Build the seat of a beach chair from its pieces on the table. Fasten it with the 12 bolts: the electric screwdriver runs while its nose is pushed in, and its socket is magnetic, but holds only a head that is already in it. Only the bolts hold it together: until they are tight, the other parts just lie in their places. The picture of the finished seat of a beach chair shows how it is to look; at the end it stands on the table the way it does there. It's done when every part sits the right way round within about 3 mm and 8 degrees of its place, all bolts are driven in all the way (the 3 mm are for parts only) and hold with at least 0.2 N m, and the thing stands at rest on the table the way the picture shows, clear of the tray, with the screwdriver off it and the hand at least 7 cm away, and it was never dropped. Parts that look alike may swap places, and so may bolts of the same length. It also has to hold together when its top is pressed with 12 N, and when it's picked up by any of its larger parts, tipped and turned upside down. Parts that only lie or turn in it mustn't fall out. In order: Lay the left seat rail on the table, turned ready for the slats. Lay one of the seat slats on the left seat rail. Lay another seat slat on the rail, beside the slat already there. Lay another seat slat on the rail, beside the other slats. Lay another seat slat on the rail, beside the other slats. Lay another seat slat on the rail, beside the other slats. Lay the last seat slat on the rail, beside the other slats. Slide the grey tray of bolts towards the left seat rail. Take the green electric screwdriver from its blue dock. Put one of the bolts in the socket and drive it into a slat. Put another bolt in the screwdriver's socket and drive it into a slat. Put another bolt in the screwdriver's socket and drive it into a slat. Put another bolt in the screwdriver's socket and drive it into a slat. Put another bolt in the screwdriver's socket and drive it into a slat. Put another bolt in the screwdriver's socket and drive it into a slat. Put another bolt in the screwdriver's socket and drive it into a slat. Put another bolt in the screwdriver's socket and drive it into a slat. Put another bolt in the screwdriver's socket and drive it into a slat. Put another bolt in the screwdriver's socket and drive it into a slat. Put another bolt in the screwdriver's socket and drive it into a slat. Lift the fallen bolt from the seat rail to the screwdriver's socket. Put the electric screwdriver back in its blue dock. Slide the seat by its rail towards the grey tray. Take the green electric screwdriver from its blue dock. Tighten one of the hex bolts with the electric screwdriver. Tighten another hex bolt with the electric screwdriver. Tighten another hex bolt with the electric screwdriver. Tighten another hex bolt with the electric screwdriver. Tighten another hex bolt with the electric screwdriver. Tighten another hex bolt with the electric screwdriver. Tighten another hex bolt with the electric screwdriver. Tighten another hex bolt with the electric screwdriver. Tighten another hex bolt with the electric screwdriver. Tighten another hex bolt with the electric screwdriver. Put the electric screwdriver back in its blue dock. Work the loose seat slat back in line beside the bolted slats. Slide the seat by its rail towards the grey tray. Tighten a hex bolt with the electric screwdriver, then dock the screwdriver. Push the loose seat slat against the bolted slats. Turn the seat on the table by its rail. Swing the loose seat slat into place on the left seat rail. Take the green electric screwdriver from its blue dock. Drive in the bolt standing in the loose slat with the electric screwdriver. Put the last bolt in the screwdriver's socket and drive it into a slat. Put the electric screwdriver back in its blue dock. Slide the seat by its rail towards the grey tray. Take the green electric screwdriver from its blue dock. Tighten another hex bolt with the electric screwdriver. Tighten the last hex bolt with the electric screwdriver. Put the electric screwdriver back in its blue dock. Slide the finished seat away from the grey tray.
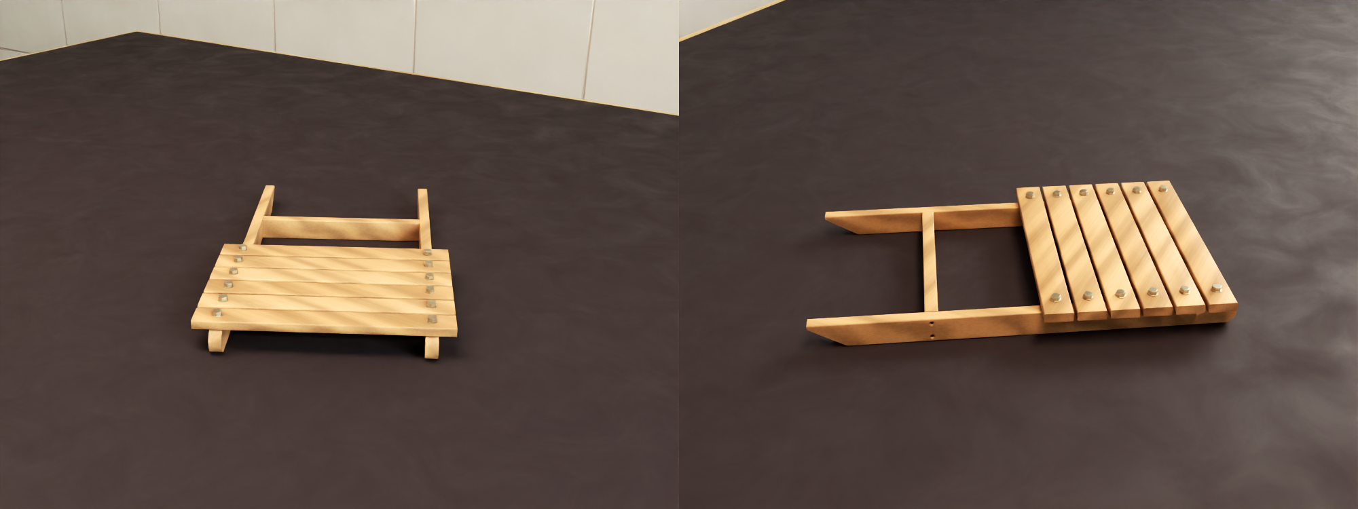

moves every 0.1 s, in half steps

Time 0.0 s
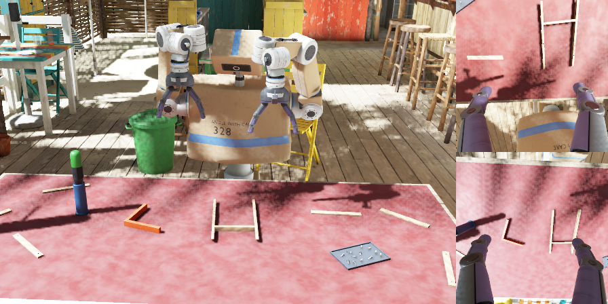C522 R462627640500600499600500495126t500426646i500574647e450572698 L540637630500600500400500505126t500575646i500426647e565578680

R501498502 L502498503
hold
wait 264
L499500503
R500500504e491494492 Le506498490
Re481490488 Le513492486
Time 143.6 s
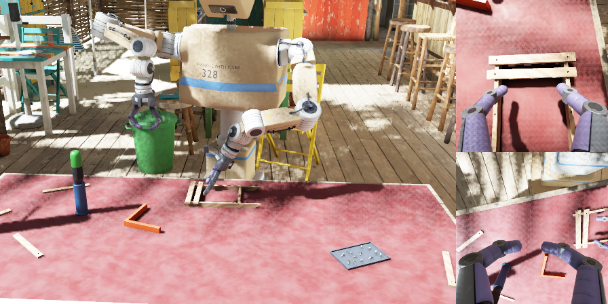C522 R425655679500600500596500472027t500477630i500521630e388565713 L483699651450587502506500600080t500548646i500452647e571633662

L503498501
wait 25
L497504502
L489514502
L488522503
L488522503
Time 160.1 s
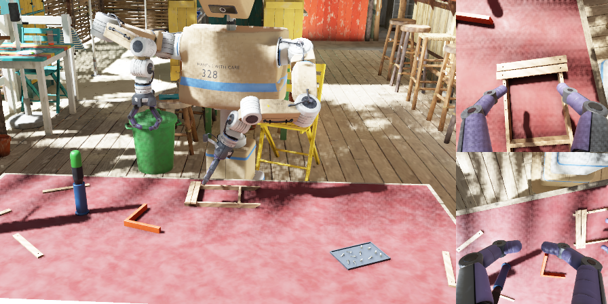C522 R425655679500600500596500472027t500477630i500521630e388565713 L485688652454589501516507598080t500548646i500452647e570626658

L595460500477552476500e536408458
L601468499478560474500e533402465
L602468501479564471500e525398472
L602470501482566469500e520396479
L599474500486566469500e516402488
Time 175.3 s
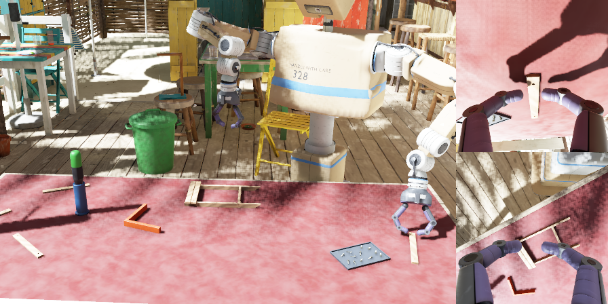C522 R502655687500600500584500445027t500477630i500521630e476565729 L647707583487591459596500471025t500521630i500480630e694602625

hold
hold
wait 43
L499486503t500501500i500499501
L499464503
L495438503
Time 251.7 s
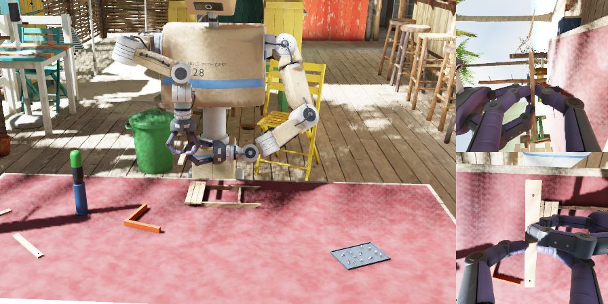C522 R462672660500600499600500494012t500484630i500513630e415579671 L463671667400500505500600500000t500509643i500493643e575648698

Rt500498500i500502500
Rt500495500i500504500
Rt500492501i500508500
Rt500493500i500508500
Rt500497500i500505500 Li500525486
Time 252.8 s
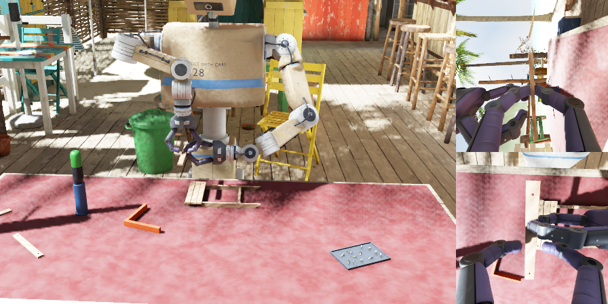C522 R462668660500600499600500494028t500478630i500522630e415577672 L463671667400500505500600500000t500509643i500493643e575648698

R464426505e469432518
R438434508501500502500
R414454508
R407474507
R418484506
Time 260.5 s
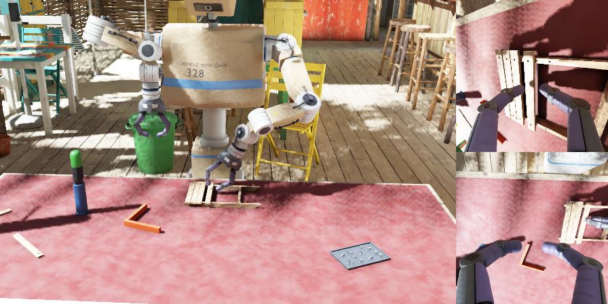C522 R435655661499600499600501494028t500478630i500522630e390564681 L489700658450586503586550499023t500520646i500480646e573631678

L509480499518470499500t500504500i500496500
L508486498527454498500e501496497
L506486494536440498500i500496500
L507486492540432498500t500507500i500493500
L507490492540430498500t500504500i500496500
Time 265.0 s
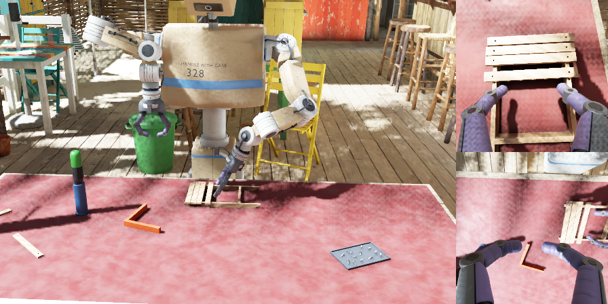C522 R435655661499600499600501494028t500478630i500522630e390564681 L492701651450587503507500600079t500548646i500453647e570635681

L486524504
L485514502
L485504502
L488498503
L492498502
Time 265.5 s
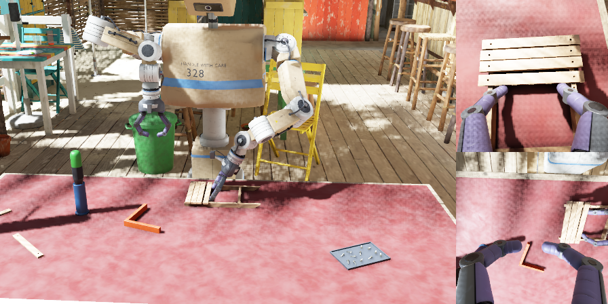C522 R435655661499600499600501494028t500478630i500522630e390564681 L488704651450587503507500600079t500548646i500453647e566636681

hold
hold
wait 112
L504488502t500497500i500503500
L513470502t500490499i500513499
L516458500503494505500t500483499i500523498
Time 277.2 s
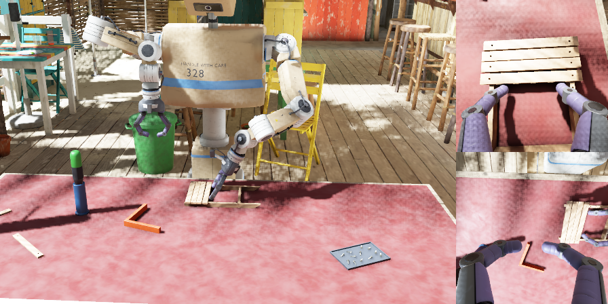C522 R435655661499600499600501494028t500478630i500522630e390564681 L489702651450587503506500600073t500545646i500456647e567636681

L512456500512484514500t500475496i500534493
L504460502523470524500t500479496
L498458504535458533500t500505501i500491502
L499454503547450542500t500509503i500484505
L504452502557448546500t500510503
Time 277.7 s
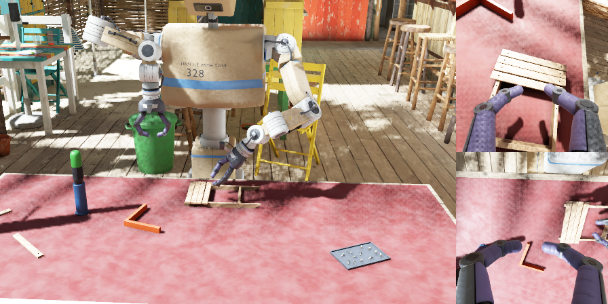C522 R435655661499600499600501494028t500478630i500522630e390564681 L490692651434575505484480597033t500527644i500478644e575639686

L510454501562450547500t500498501i500498501
L516458500567456549500
L522462499572462548500t500495500i500505500
L528466500576468548500i500504499
L531468501575474546500t500491498i500514497
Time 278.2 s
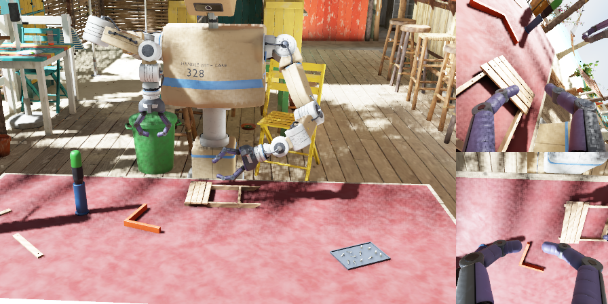C522 R435655661499600499600501494028t500478630i500522630e390564681 L494680651406534507474417550039t500528646i500472647e579645694

L533468502573482546500t500484495i500523492e501492490
L533468502564488539500t500500501i500499501
L531474501547494529500t500506502e503480473
L522480501530498520500
L510488501514500508500
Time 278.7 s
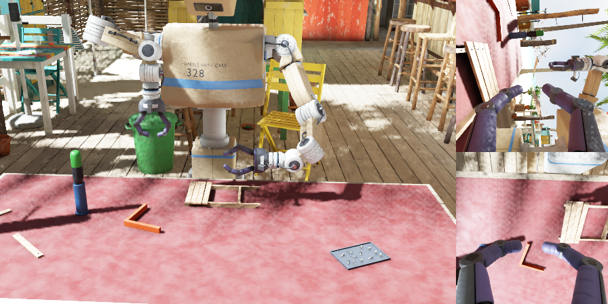C522 R435655661499600499600501494028t500478630i500522630e390564681 L502673650400501505499400502033t500525646i500476646e580642692

hold
hold
hold
hold
B499497504
B496492511
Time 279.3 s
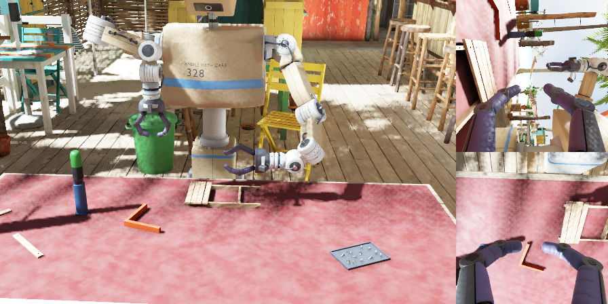C522 R435655661499600499600501495028t500478630i500522630e390564680 L502672650400500505500400500035t500526646i500474647e580642692

B493485520
B490478530
B488471541
B486464549
B484459556
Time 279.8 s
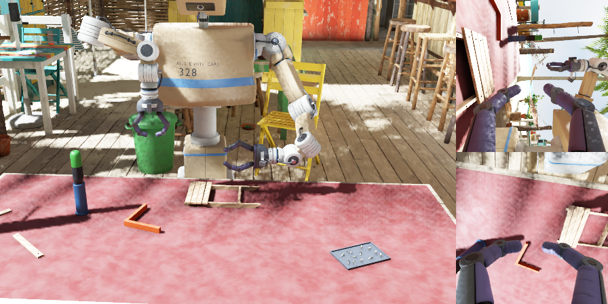C522 R433655661499600499600501507028t500478630i500522630e386564675 L501672659400500493500400500035t500526646i500474647e573642709

B481453564
B480449569
B478443576
B478442579
R498498501 B476438584
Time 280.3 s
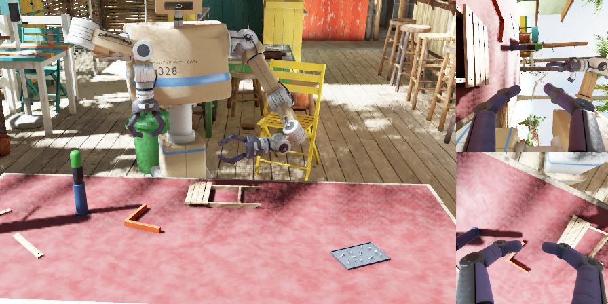C522 R429655661499600499596501529028t500478630i500522630e380564662 L496672673404500471500400500035t500526646i500474647e553642742

B476437585
B476437585
B477436585
B477439582
B478441580
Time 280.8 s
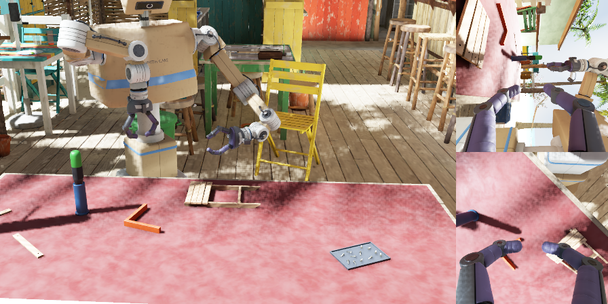C522 R424655658500600499581501559028t500478630i500522630e378564645 L483672692419500441500400500035t500526646i500474647e518642773

B479444576
B480448570
B481452565
B483457558
B485464549
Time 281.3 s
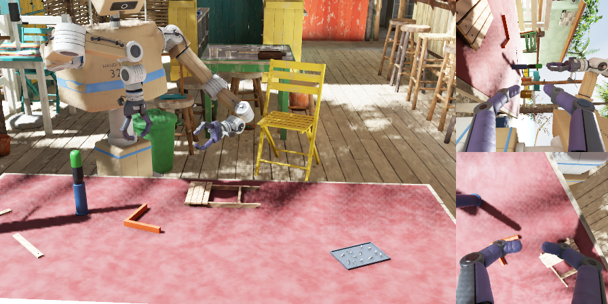C522 R421655656500600499564501577028t500478630i500522630e379564631 L470672703436501423500400500035t500526646i500474647e484642790

B487470542
B490477532
B493484522
B496490513
L498496504
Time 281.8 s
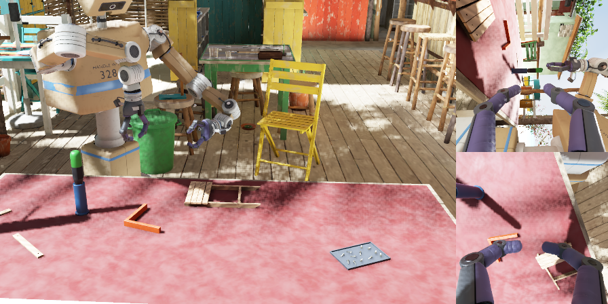C522 R420655654500600499555501583028t500478630i500522630e381564625 L463672707445501417500400499035t500526646i500474647e468642795

hold
hold
hold
hold
hold
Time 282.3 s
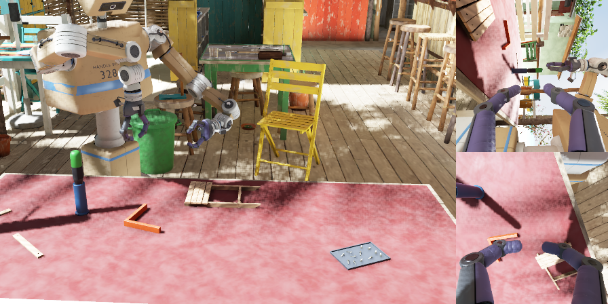C522 R420655654500600499555501583028t500478630i500522630e381564625 L464672707445500417500400500035t500526646i500474647e468642795

hold
hold
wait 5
R496498498
R484502484
R468506465500502500500
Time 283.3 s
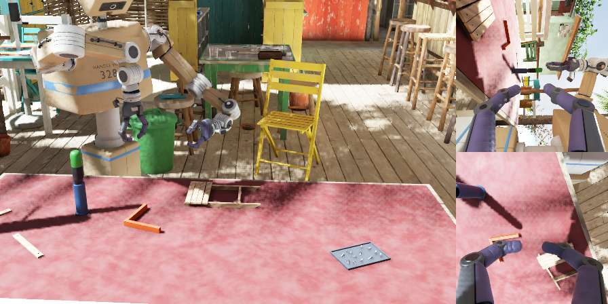C522 R419655652500600499555501583028t500478630i500522630e380564624 L464672707445500417500400500035t500526646i500474647e468642795

R448512442
R435518427500504500500
R430522418500504500500
R431520417500506500500e416518463
R433520421500506500500t500501500i500499500
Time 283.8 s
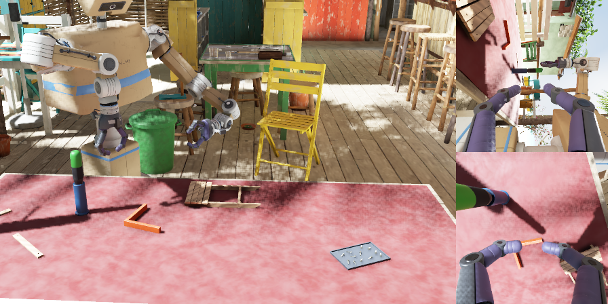C522 R403661632500600500559500581028t500478630i500522630e360569613 L464672707445500417500400499035t500526646i500474647e468642795

R434520422498506501500
R432522422498506501500
R431520420498506501500
R433520423497506499500
R432520419497506499500
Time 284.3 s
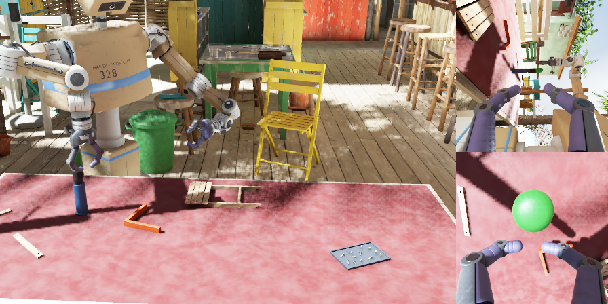C522 R385667612500600499563500578026t500479630i500521630e338576609 L464672707445500417500400499035t500526646i500474647e468642795

R430518418498508501500e437518502
R429514421500508500500
R433514423498506501500
R434518422498506501500
R436520421
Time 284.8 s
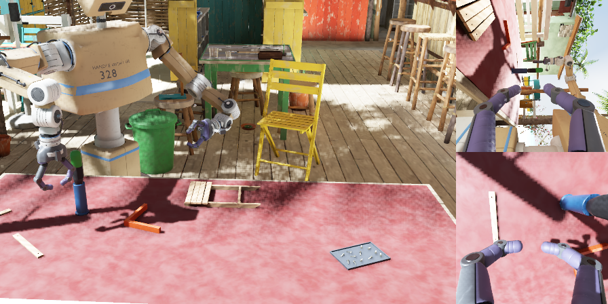C522 R367673590500600501567499574026t500479630i500521630e323582610 L463672707445501417500400499035t500526646i500474647e468642795

R437520423497504499500
R437530428497504499500
R438544432496504500500e505528497
R446560443497504502500
R461572456
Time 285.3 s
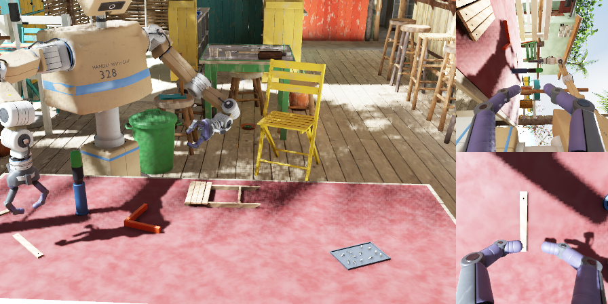C522 R351685573500600501570500572026t500479630i500521630e322588610 L463672707445501417500400499035t500526646i500474647e468641795

R480574473e535542493
R493568488
R500554500
R504538502
R504520502
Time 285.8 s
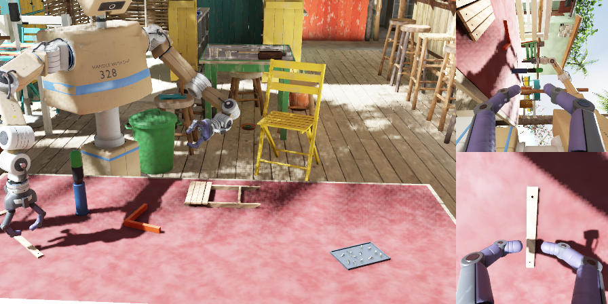C522 R349700570499600500570500572026t500479630i500521630e328596609 L463672707445501417500400499035t500526646i500474647e468641795

hold
hold
R499496503
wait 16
R499500503
R498516501500498500500
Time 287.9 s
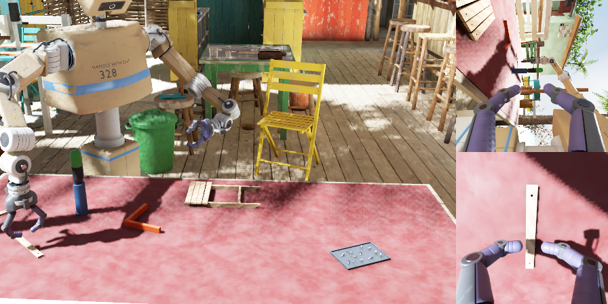C522 R349701569500600499570500572026t500479630i500521630e329597609 L463672707445500417500400499035t500526646i500474647e468641795

R496532500
R496538500
R498530501
R499514503
R499502503
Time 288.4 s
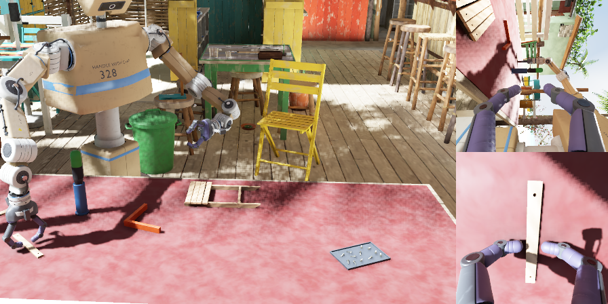C522 R349709569500600500569500572026t500479630i500521630e333603609 L463672707445501417500400499035t500526646i500474647e468641795

hold
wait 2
R499498503
R499502503
R501504502
R499504503
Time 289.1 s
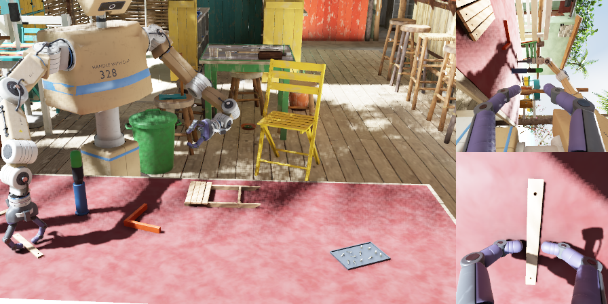C522 R349710569500600500569500572026t500479630i500521630e334603609 L463672707445501417500400499035t500526646i500474647e468641795

R500504504
R500504504
hold
hold
Ri500500501
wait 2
Rt500504501i500496501
hold
